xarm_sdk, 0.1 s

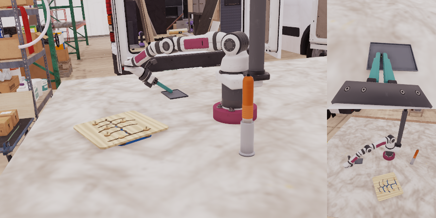R 185 -444 17, -78 -11 -61, -13 99 0, 8. Camera 439 1155 443, -13 -94 -31, -99 15 -6
arm.set_servo_cartesian([184.9, -444.0, 17.1, -179.8, -52.1, -172.5])
arm.set_gripper_position(89)

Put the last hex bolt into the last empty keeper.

arm.set_gripper_position(57)
